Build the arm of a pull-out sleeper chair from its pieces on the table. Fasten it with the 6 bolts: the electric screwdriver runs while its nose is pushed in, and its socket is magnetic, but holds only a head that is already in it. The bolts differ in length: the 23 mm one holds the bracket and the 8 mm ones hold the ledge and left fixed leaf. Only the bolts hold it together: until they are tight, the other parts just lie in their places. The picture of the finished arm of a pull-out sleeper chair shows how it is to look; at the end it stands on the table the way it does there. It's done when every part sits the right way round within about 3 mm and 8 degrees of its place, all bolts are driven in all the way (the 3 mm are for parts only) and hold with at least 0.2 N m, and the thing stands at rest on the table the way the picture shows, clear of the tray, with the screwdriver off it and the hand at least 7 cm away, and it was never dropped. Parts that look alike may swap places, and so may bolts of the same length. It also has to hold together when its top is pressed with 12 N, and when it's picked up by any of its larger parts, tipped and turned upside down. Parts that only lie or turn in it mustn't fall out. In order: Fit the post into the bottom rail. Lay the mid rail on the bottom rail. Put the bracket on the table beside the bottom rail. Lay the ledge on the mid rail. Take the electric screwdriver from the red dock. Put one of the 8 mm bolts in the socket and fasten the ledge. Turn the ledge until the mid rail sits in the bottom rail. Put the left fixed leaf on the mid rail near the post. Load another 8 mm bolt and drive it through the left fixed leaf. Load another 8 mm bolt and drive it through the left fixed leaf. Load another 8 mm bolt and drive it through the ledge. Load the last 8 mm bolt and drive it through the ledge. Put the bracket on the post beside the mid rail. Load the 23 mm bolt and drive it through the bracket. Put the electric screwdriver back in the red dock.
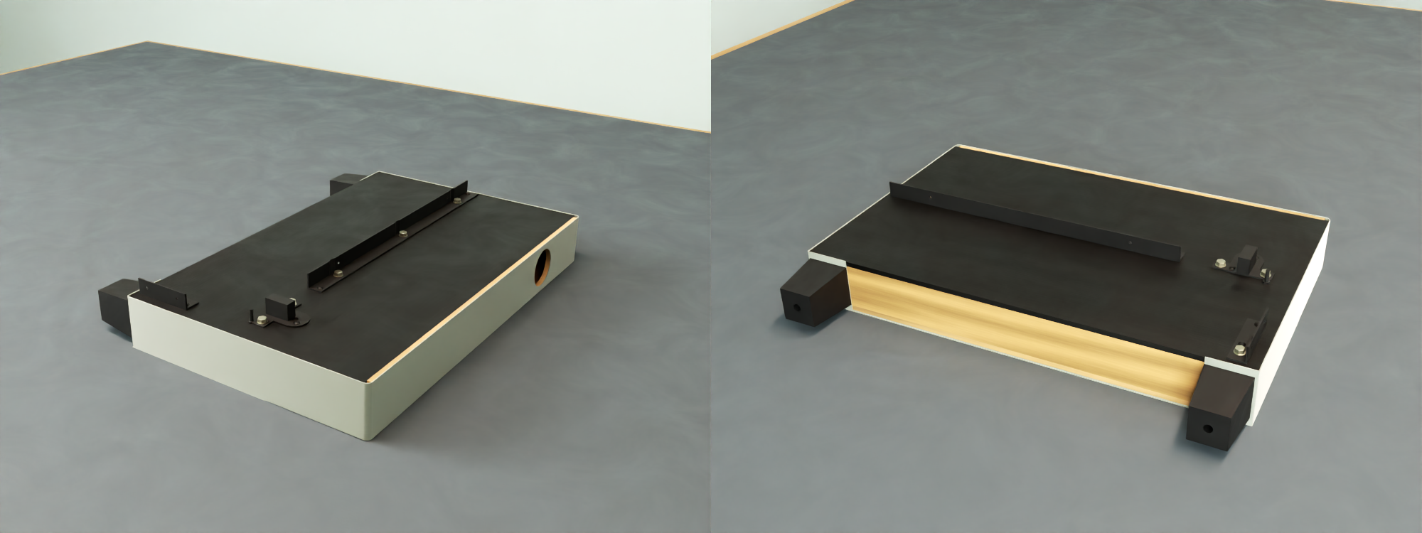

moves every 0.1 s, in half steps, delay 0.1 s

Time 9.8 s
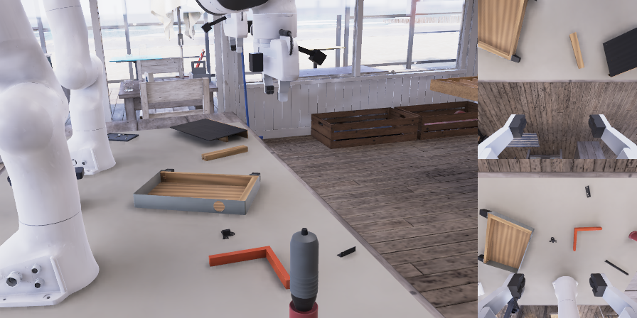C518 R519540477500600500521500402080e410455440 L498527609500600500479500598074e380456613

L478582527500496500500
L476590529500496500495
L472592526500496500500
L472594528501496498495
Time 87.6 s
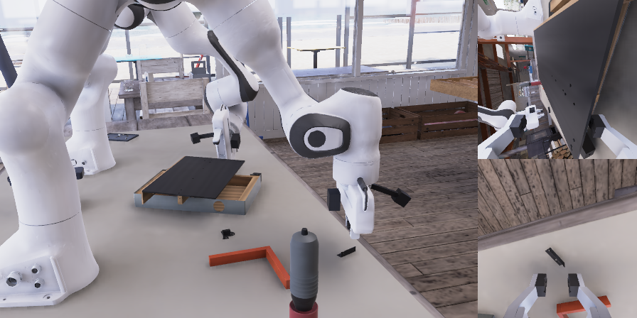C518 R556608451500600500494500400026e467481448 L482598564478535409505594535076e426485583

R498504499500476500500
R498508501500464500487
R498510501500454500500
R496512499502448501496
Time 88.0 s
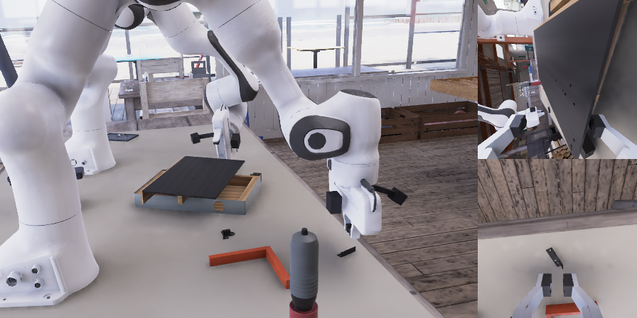C518 R556609452500600500515500401013e468482447 L482598564478535409505594535076e426485583

R496510499502450501500
R496510499500454500500
R499506502500466500500
R499504502500478500500
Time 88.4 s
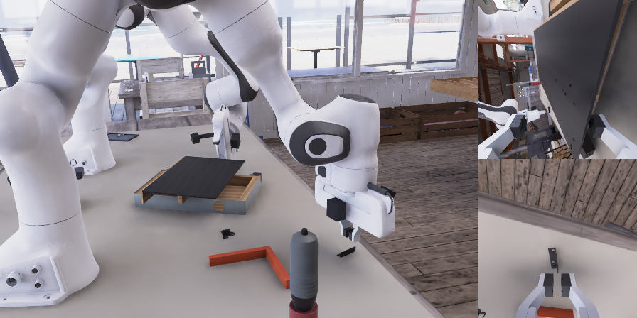C518 R555611452500600500549500413009e469482444 L482598564478535409505594535076e426485583

hold
hold
R500500500500500500500
hold
hold
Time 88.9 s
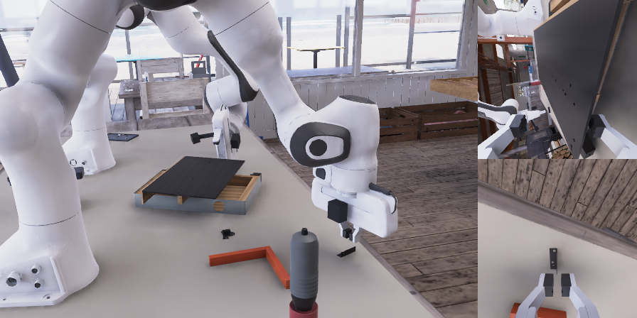C518 R555611452500600500555500416009e469483443 L482598564478535409505594535076e426485583

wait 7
R499504502
R499510502
R498518499
R499524498
R501530498
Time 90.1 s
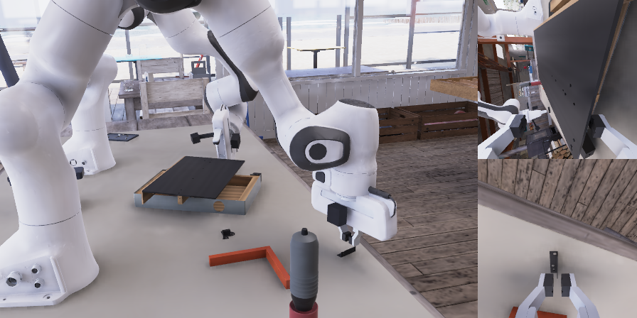C518 R555614452500600500555500416009e470484444 L482598564478535409505594535076e426485583

R500530500
R500520500
R500510500
R502504501
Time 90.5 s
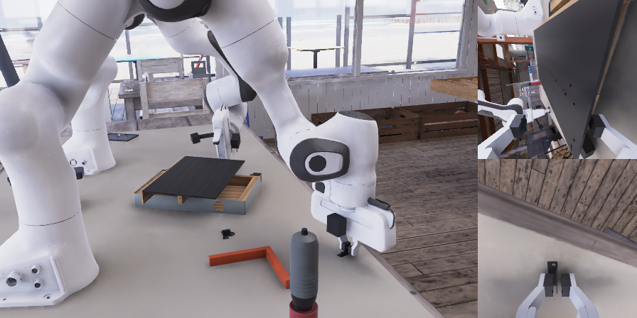C518 R555619451499600500555500416009e473487444 L482598564478535409505594535076e426485583

hold
hold
R498500499500500500497
hold
R500500500
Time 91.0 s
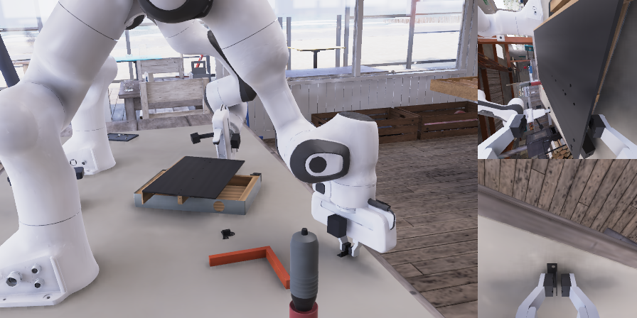C518 R555620452500600500555500416009e473487444 L482598564478535409505594535076e426485583

R502500501500500500497
hold
hold
hold
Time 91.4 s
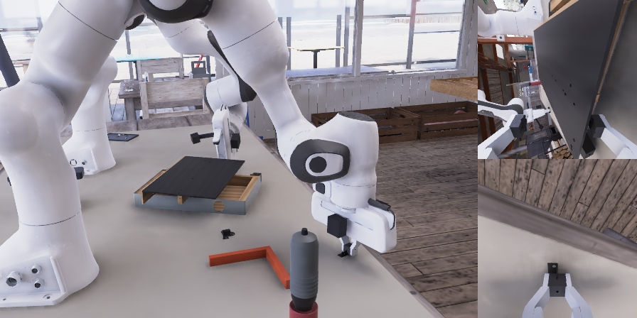C518 R555619452500600500555500416000e473488444 L482598564478535409505594535076e426485583

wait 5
R498492499
R498482501500502500500
R495472517500506500500
R489468541500512500500
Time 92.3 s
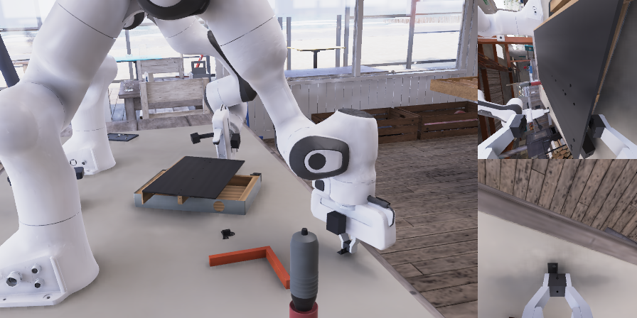C518 R555618452500600500554500416000e472486444 L482598564478535409505594535076e426485583

R481474570500520500500
R476484589500528500500 L500500500
R474492599499530502500
R474490599500530500500
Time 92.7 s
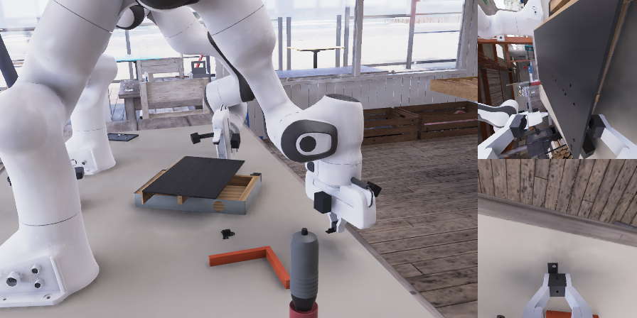C518 R551613467500600500539500408000e468482450 L482598564478535409505594535076e426485583

R472490598500530500500
R471490600500528500500
R472490598500528500500
R471488600500530500500
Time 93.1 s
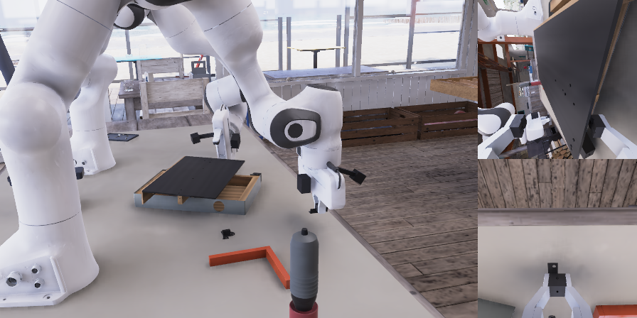C518 R545611488500600500518500402000e464481459 L482598564478535409505594535076e426485583

R471488600500530500500
R471488600500528500500
R472490598500528500500
R471490600500530500500
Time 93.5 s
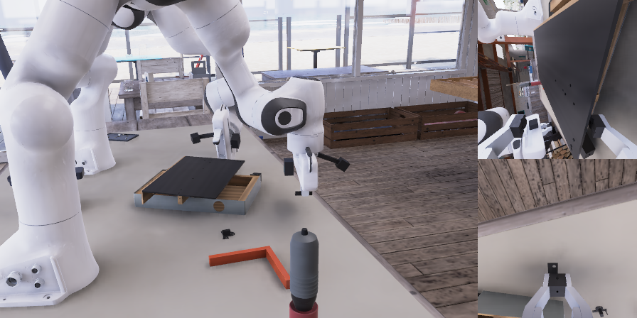C518 R539608509500600500495500400000e460481469 L482598564478535409505594535076e426485583

R471490600500530500500
R471488600500528500500
R472490598500528500500
R472490596500530500500
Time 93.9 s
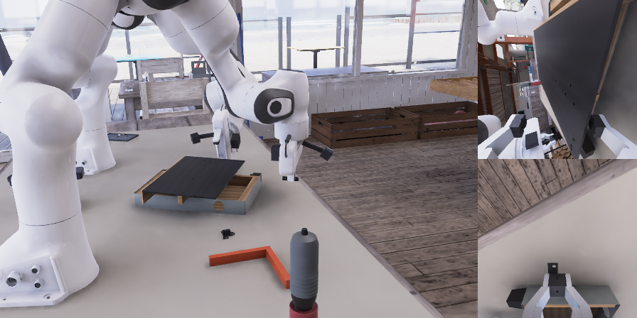C518 R533606530500600500473500404000e456483478 L482598564478535409505594535076e426485583

R475498584500526500500
R480506567500518500500
R490518537501510498500
R496530515502504499500
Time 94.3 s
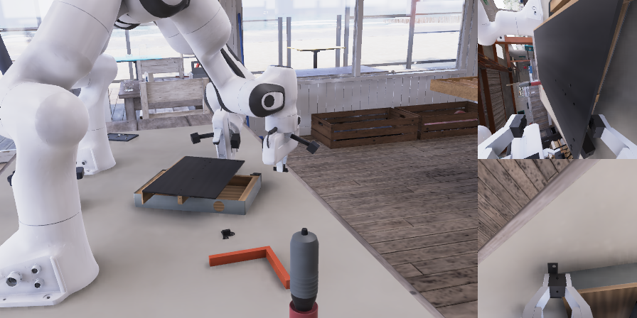C518 R528606546500600499457499410000e453487485 L482598564478535409505594535076e426485583

R499538502
R500538500
R502534501
R502534501e516520502
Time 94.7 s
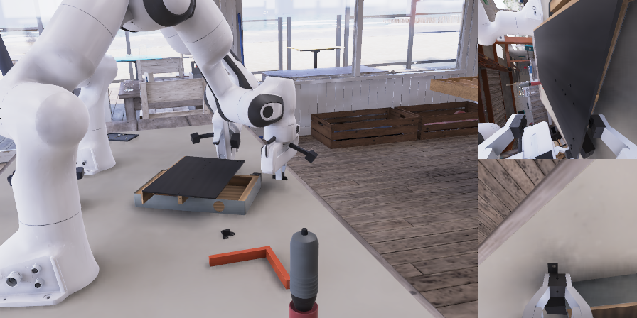C518 R528613547500600500456500410000e454491488 L482598564478535409505594535076e426485583

R500526500500500500500
R500518500e514510493
hold
R501504498
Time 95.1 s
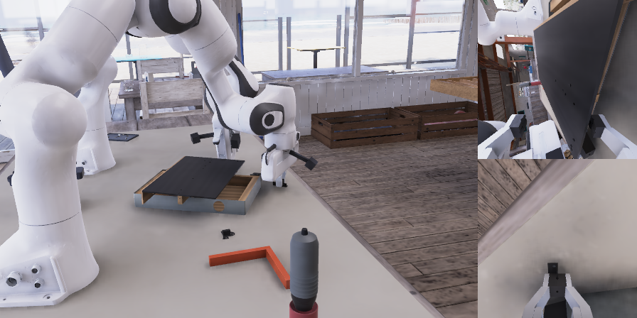C518 R528618547500600500456500410000e457494488 L482598564478535409505594535076e426485583

hold
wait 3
R500502500
R500504500500502500500e508502494
R500504500
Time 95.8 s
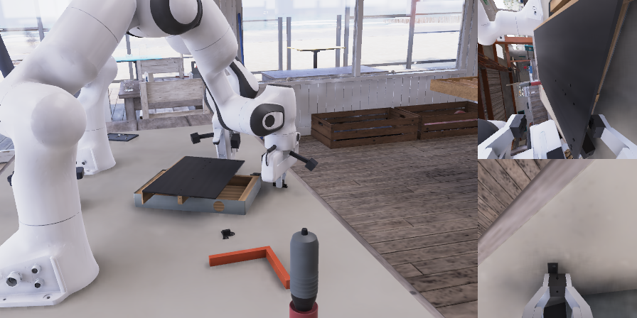C518 R528619547500600500456500410000e458495488 L482598564478535409505594535076e426485583

R500504500
hold
R501502498500500500514e506500493
R501500498500500500509
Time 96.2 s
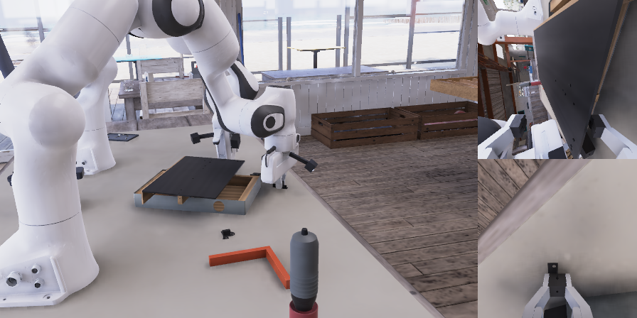C518 R528620547500600500455500411000e459495487 L482598564478535409505594535076e426485583

hold
hold
hold
hold
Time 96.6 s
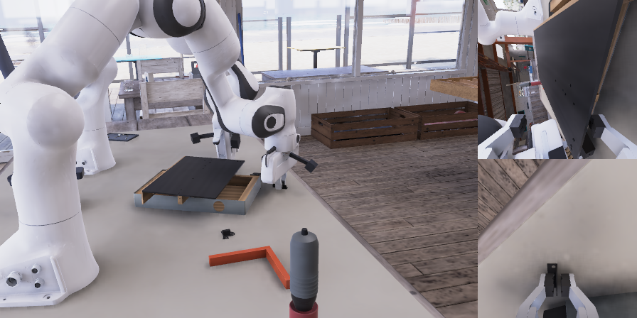C518 R528620547500600500455500411008e460495486 L482598564478535409505594535076e426485583

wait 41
R500496500
R500488500
R502476501
R500462500
R503450490500498500500
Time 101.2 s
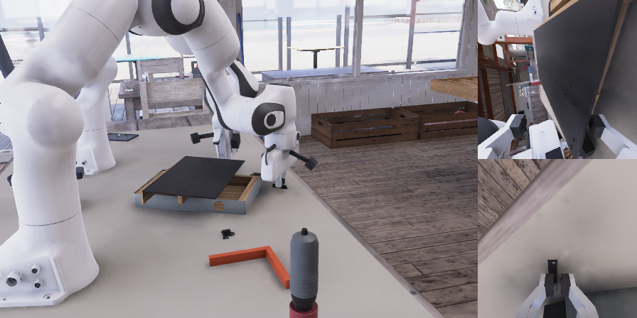C518 R528617547500600500455500411008e459494486 L482598564478535409505594535076e426485583

R509442473500494500500
R515442450500490500505
R520442433499486502500
R522440425499484502503
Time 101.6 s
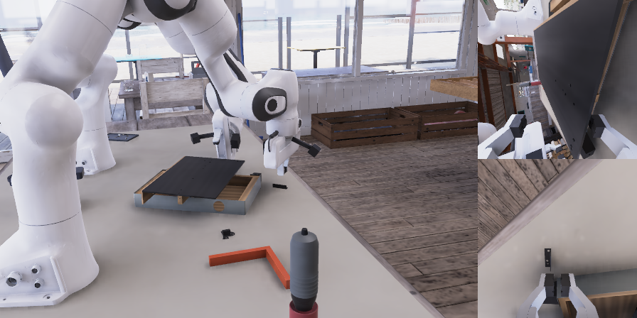C518 R530606541501600500459501409008e456486480 L482598564478535409505594535076e426485583

R526438420499484502500
R525438422500484500500
R523440421498484499500
R523442421498484499500
